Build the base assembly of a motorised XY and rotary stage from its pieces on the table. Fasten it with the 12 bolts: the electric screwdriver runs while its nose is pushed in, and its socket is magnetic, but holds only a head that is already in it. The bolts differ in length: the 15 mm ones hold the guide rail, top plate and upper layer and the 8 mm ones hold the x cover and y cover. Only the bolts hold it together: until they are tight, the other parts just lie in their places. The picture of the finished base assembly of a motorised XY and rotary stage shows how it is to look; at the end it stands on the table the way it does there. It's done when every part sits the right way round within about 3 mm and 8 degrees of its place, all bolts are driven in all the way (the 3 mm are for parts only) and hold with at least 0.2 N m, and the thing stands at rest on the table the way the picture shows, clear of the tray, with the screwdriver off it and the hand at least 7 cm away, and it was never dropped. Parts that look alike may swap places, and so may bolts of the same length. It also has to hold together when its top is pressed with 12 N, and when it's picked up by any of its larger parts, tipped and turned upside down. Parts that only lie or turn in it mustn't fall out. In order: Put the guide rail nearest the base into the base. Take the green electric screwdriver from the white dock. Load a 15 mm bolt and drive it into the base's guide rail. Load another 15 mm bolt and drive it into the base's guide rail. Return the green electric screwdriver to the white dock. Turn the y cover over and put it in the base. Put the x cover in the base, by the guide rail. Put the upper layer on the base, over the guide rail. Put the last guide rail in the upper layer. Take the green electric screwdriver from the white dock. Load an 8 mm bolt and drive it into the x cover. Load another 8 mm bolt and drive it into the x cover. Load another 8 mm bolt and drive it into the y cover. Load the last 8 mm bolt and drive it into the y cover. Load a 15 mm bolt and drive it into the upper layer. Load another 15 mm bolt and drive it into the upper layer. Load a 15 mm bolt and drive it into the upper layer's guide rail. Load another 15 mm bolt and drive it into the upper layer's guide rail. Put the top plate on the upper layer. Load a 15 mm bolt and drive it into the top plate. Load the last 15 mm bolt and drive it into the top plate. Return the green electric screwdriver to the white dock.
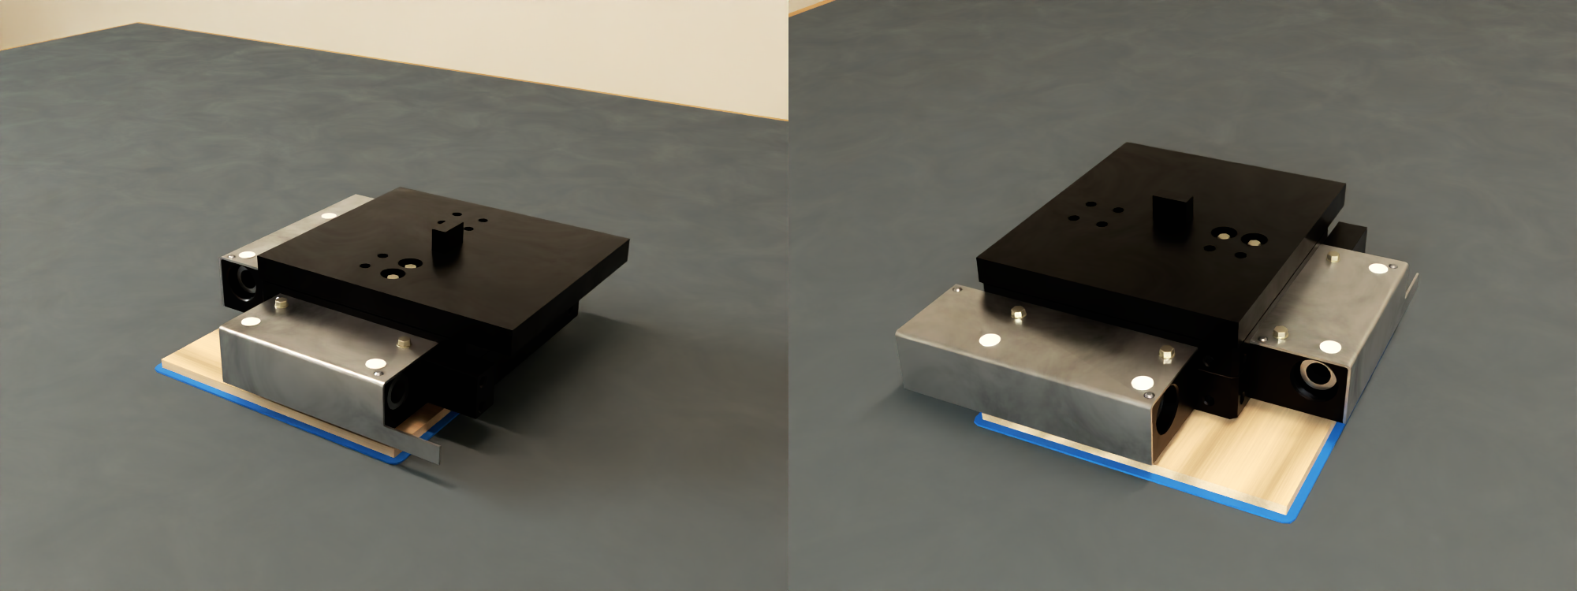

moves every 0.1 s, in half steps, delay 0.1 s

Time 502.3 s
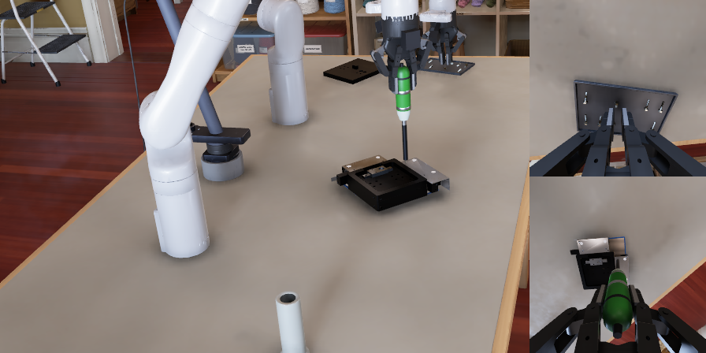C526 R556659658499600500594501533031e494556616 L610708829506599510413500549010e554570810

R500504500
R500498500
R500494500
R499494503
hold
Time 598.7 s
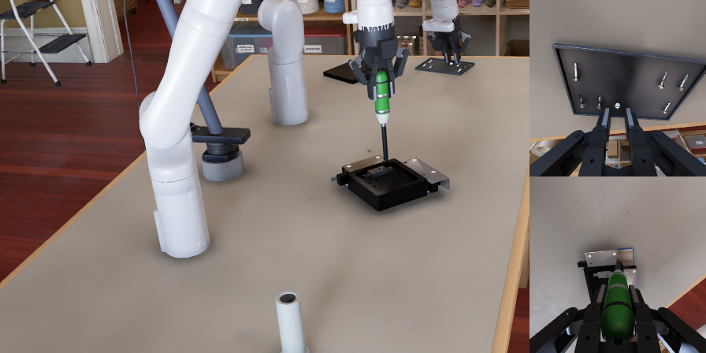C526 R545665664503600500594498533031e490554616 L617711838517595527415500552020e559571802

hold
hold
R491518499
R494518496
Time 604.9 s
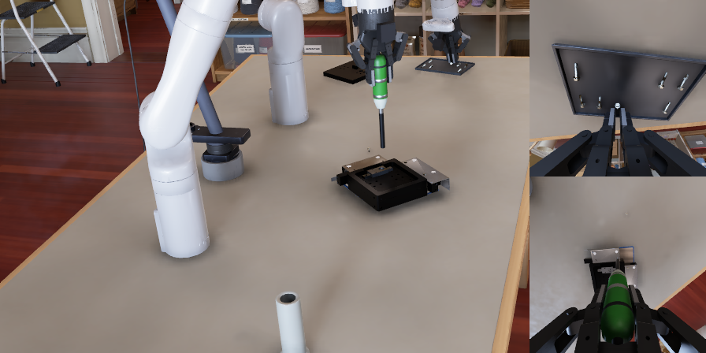C526 R544656664500600499594501533031e488552615 L617711838517595527415500552006e559571802

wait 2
R500496500 L500498500
R500492500 L499492498
R500482500 L499480498
R499470496 L499466496
R498454490500502500500 L496452491500502500500e472472489
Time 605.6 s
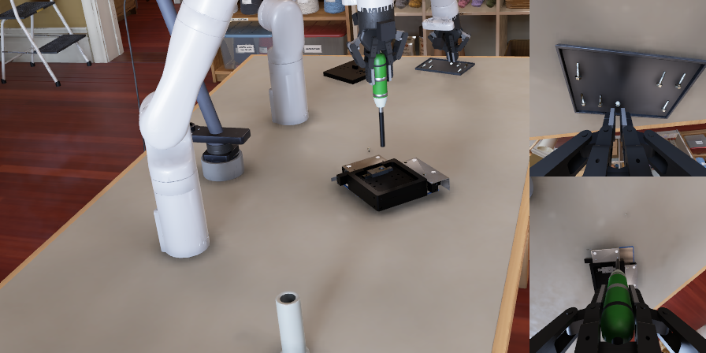C526 R544654664500600499594501533031e488552615 L617709837517595527415500552006e558570802

R496446478500506500500 L489446476499504503503
R490444457500514500500 L478450455498508505500
R485452433500520500500 L468460433497512508500
R484458412500522500500 L461472414497514508500
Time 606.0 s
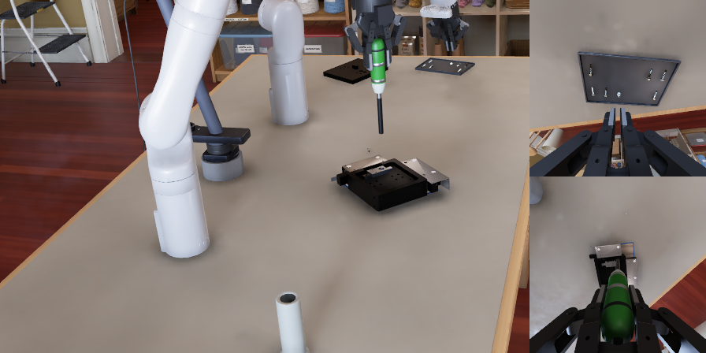C526 R543645659500600499596500529031e482549612 L614699832517595526416499555009e551563799

R479466401501524502500 L456484401497516508500
R481476394501526502500 L451494394497516508500
R480480392500526500500 L451498393497516508500
R478482393498526501500 L452500392497516508500
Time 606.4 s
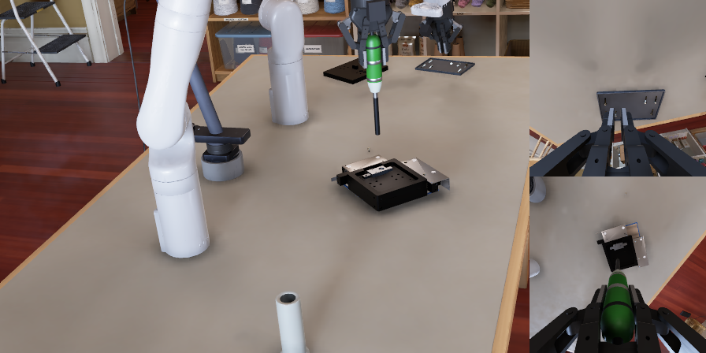C526 R539637637500600500600500510031e467543604 L604694810514597522424496565008e544555788

R477482395498528501500 L454500396495516508500
R478484397500528500500 L454500396495516508500
R478488397500526500500 L452500396495518508500
R479494401500524500500 L453500394495518508500
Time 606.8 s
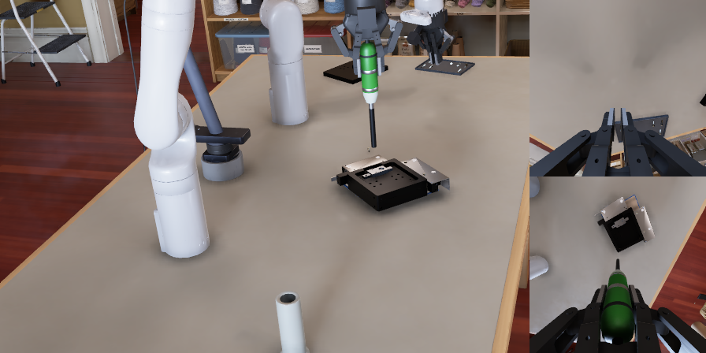C526 R534634615500600500600500490031e457541602 L594694788511598518433495574008e541551780

R482500413499522503500 L454498396497516508500
R485506433498518501500 L454498391494516507500
R489508455498512501500 L453498394494516507500
R493506477 L452500396494518507500
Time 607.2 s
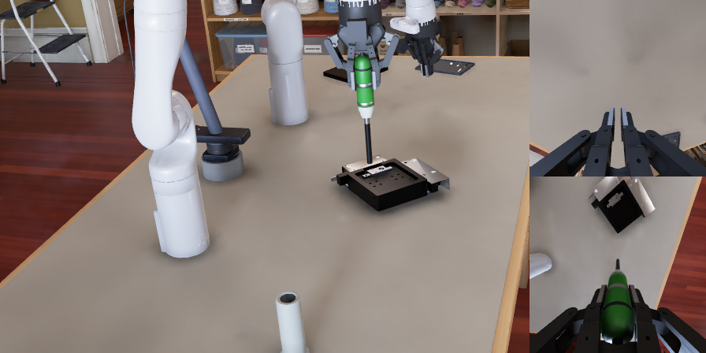C526 R531635598499600500597501476031e454541601 L584694766508599513442494581008e538549772

R498502490500502500500 L453498394494518507500
L451498394494516507500
L452498392494516507500e497498458
R500498500 L451498393494518507500
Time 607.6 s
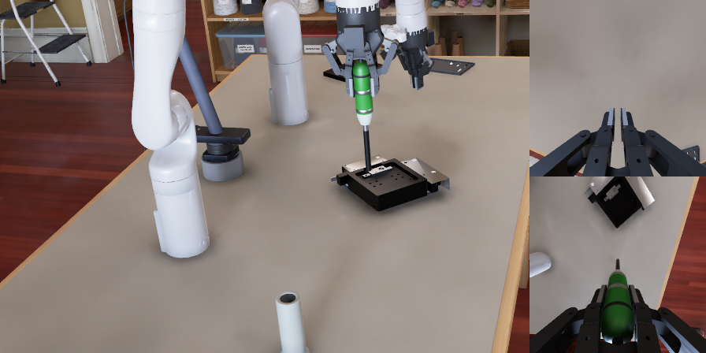C526 R530635596499600500597501474031e454541600 L574693744506599509453495588008e537548764

L451498393493518505500
L451498393493518505500
L449504395494516507500
L453510398493516505500
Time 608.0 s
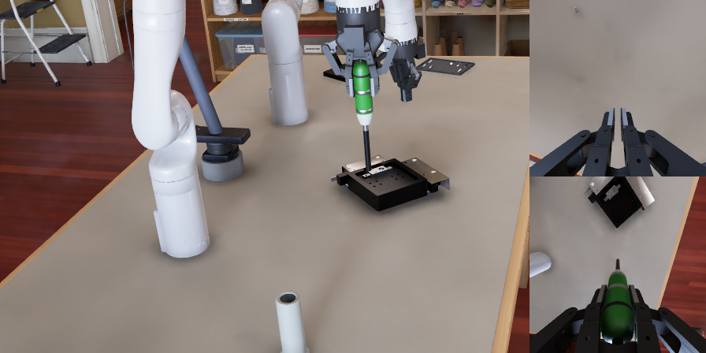C526 R530635596499600500597501474031e454541600 L565693725503600505463496593008e538549758

L455522410493516505500
L465532430495514504500
L472538455497510503500
L483534477496506501500
